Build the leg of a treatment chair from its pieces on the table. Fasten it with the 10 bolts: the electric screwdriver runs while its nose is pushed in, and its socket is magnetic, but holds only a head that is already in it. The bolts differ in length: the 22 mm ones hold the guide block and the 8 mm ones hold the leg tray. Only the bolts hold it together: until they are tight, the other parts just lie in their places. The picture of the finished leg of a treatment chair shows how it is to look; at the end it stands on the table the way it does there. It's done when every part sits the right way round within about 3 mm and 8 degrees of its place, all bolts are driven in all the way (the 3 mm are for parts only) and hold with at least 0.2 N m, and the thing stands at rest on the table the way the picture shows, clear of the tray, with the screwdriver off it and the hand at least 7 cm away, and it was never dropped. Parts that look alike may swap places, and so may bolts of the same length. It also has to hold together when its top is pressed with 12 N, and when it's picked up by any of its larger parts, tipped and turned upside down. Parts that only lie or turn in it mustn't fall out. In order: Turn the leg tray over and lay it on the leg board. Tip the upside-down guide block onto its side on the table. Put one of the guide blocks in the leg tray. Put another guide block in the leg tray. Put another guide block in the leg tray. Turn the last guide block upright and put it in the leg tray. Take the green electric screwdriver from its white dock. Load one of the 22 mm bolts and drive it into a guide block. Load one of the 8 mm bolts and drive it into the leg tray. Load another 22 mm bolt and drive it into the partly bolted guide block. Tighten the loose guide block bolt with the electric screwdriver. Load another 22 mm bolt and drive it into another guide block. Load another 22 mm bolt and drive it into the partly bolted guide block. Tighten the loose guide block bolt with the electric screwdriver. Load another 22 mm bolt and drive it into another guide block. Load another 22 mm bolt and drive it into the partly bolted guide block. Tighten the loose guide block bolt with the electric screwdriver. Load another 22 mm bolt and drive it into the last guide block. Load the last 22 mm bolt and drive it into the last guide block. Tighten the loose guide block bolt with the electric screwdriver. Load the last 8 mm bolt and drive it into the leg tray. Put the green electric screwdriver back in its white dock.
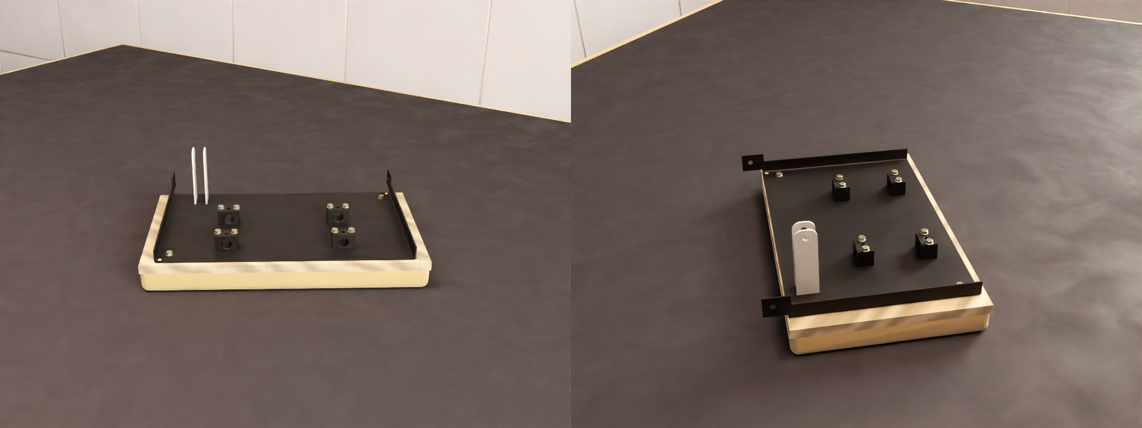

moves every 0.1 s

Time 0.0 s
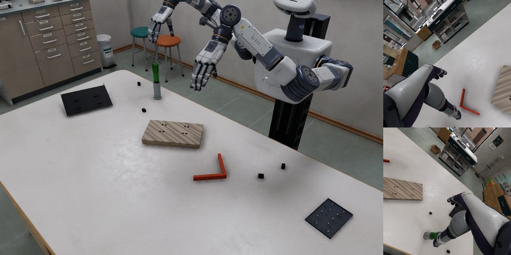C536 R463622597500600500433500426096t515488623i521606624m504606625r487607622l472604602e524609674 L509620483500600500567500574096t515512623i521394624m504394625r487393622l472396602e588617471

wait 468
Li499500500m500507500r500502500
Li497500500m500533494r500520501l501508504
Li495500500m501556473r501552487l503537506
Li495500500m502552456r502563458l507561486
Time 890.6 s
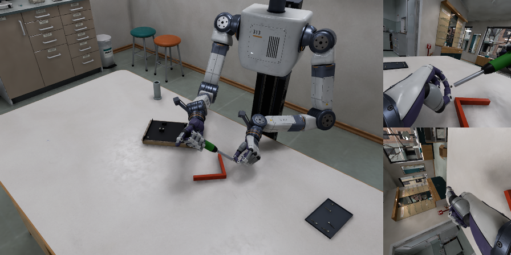C536 R503658446535459416448566446000t554600578i523534562m505530565r489533571l472543575e518685577 L540700461431554452466534588000t519460606i520447608m507455562r490457556l478458551e645691528

hold
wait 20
L500500500503499501500
L500500501508498503500
L499500501511496505500
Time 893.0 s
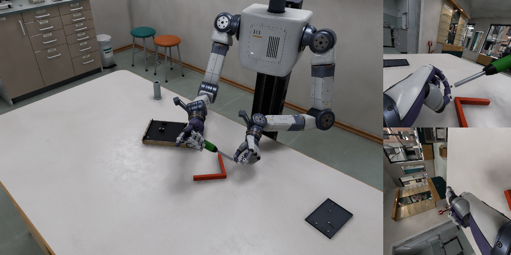C536 R503658446535459416448566446000t554600578i523534562m505530565r489533571l472543575e518685577 L541700461430555454463528589000t519460606i520447608m507455562r490457556l478458551e644691528

L499501502513495506500
L498500501510496505500
L497497501
L496496500
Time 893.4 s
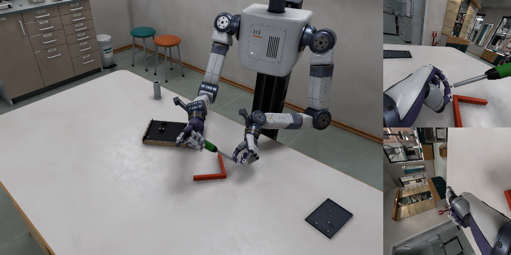C536 R503658446535459416448566446000t554600578i523534562m505530565r489533571l472543575e518685577 L539700462429556457458516590000t519460606i520447608m507455562r490457556l478458551e641692530

L497497500501500500500
L498499500
L498499501500500500500
L499499501499501499500
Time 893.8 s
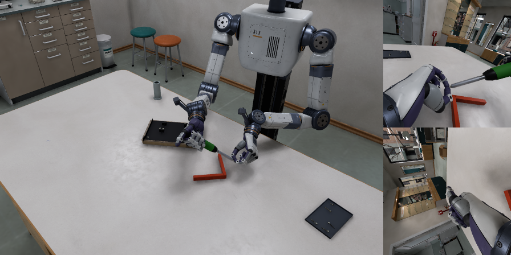C536 R503658446535459416448566446000t554600578i523534562m505530565r489533571l472543575e518685577 L538700462429557458458515590000t519460606i520447608m507455562r490457556l478458551e640692530

L499500501498502499500
L500500500497504498500
L500499499495506497500
L501499498494508496500
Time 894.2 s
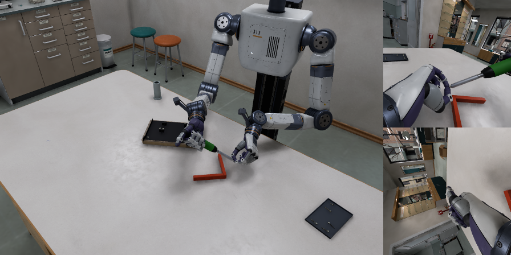C536 R503658446535459416448566446000t554600578i523534562m505530565r489533571l472543575e518685577 L538700462429557459463520591000t519460606i520447608m507455562r490457556l478458551e642692528

L500499498494508496500
L501499499496506497500e509495489
L500499499
hold
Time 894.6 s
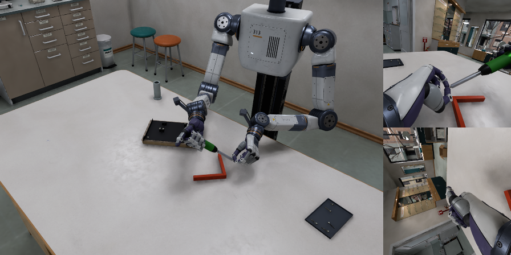C536 R503658446535459416448566446000t554600578i523534562m505530565r489533571l472543575e518685577 L538699461428558461471526592000t519460606i520447608m507455562r490457556l478458551e645690524

L500501500500500500500
L502501501t501496498
L503502501
L504503500
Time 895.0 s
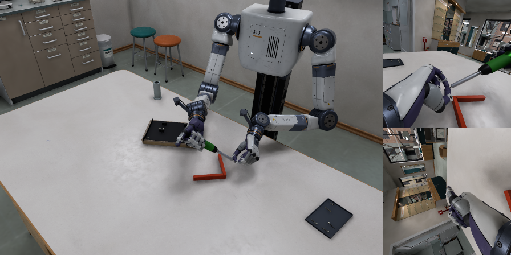C536 R503658446535459416448566446000t554600578i523534562m505530565r489533571l472543575e518685577 L539700461428558461471526592000t519460606i520447608m507455562r490457556l478458551e646690525

L505504500
hold
L503502501
hold
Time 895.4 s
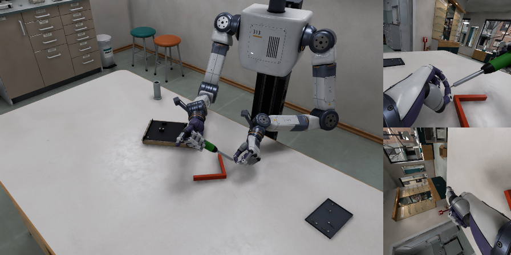C536 R503658446535459416448566446000t554600578i523534562m505530565r489533571l472543575e518685577 L540701461428558461471526592000t519460606i520447608m507455562r490457556l478458551e647690525

L501500500
hold
hold
L500500500
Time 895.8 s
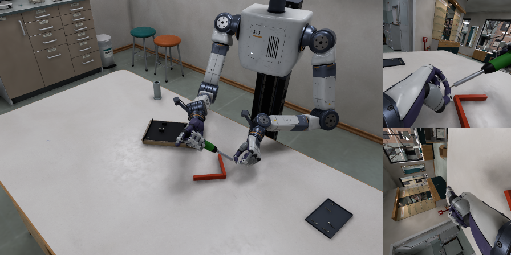C536 R503658446535459416448566446000t554600578i523534562m505530565r489533571l472543575e518685577 L540701461428558461471526592000t519460606i520447608m507455562r490457556l478458551e647690525

hold
hold
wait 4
Li500504498
hold
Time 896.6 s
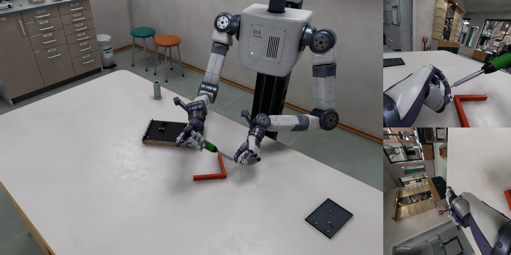C536 R503658446535459416448566446000t554600578i523534562m505530565r489533571l472543575e518685577 L540701461428558461471526592000t519460606i520447608m507455562r490457556l478458551e647690525

hold
hold
hold
R500499500501499499500
hold
